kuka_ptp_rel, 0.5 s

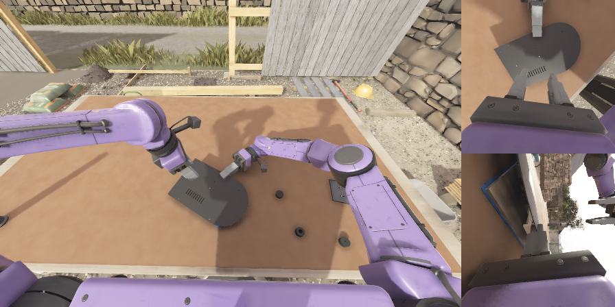R joints 89 14 52 61 43 -99 -7, 457 35 47, -62 77 -17, -16 9 98, 1. L joints 147 53 51 131 -38 -74 -158, 389 129 187, 12 -24 -96, -88 -47 1, 42. Torso joints 630. Base. Camera 127 2 581, 64 1 -77, 2 -100 0

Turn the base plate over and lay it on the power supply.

R: PTP_REL {A1 0.01, A2 0.08, A3 -0.06, A4 0.25, A5 -0.10, A6 0.22, A7 -0.22}
R: GRIP(0.0)
L: PTP_REL {A1 0.06, A2 0.06, A3 0.00, A4 0.05, A5 0.01, A6 -0.03, A7 0.02}
